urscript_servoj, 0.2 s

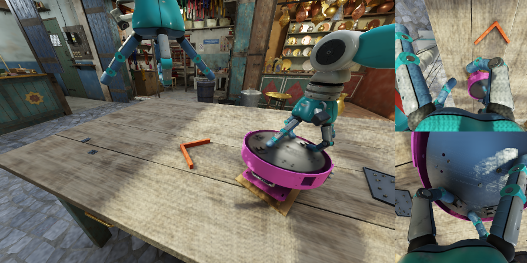R joints 76 19 -68 59 75 -86 15, 551 -76 121, 2 -2 -100, 79 61 0, 38, tips 0 -25 111, 97 0 108, 0 26 111, -96 0 108. L joints 135 59 -131 123 -58 52 106, 369 216 279, 0 0 -100, 70 71 0, 29, tips 0 21 111, 96 0 109, 0 -21 111, -96 0 109. Torso joints 461. Base. Head 26 28. Camera 158 41 321, 79 39 -48, 45 -90 0
servoj([1.3284, 0.3372, -1.1833, 1.0269, 1.3046, -1.5082, 0.2639]) # right
rq_move(179) # right
set_thumb([0.000, -0.025, 0.111]) # right
set_index([0.097, 0.000, 0.108]) # right
set_middle([0.000, 0.026, 0.111]) # right
set_ring([-0.096, 0.000, 0.108]) # right
servoj([2.3519, 1.0384, -2.2809, 2.1507, -1.0099, 0.9157, 1.8499]) # left
rq_move(196) # left
set_thumb([0.000, 0.021, 0.111]) # left
set_index([0.096, 0.000, 0.109]) # left
set_middle([0.000, -0.021, 0.111]) # left
set_ring([-0.096, 0.000, 0.109]) # left
set_torso([0.461])
set_base([0.000, 0.000, 0.0000])
set_head([0.4621, 0.4971])

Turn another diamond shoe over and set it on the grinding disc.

servoj([1.3325, 0.3468, -1.2057, 1.0390, 1.3224, -1.4964, 0.2730]) # right
rq_move(178) # right
set_thumb([0.000, -0.025, 0.112]) # right
set_index([0.096, 0.000, 0.109]) # right
set_middle([0.000, 0.027, 0.112]) # right
set_ring([-0.096, 0.000, 0.109]) # right
servoj([2.3514, 1.0377, -2.2805, 2.1497, -1.0093, 0.9161, 1.8495]) # left
rq_move(197) # left
set_index([0.096, 0.000, 0.108]) # left
set_ring([-0.096, 0.000, 0.108]) # left
set_head([0.4634, 0.4972])
